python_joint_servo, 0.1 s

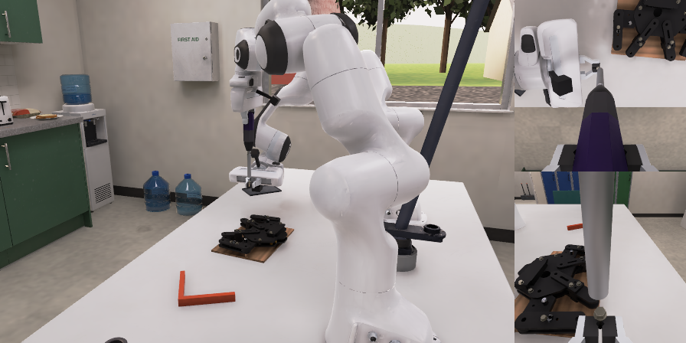R joints -52 39 49 136 67 57 24, 504 -190 124, 0 99 -17, 100 0 0, 3. L joints 35 27 21 79 -11 75 56, 504 -176 358, 2 0 -100, 0 100 0, 34. Camera 18 1080 545, 33 -91 -26, -94 -34 -1
right.servo_j([-0.904, 0.689, 0.855, 2.376, 1.163, 0.995, 0.424])
right.gripper.move(0.003)
left.servo_j([0.609, 0.477, 0.361, 1.371, -0.186, 1.313, 0.978])
left.gripper.move(0.034)

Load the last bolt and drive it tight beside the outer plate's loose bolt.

right.servo_j([-0.902, 0.690, 0.857, 2.376, 1.167, 0.992, 0.422])
right.gripper.move(0.000)
left.servo_j([0.611, 0.480, 0.361, 1.363, -0.187, 1.318, 0.978])
left.gripper.move(0.024)
